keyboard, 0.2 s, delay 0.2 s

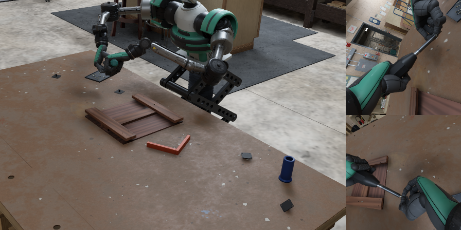R -242 849 2023, 73 54 -42, -68 56 -47, 0, tips 18 40 106, 19 52 107, 6 44 64, -10 42 57, -21 41 52. L -238 816 1862, -29 86 -41, 95 21 -24, 0, tips 37 -65 102, 19 -35 73, 5 -33 72, -9 -28 70, -21 -28 68. Base. Camera 1714, 2 47 88, 100 -5 0

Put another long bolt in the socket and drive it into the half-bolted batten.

R> d2 r2 s2 L> thumb 1 1 -1
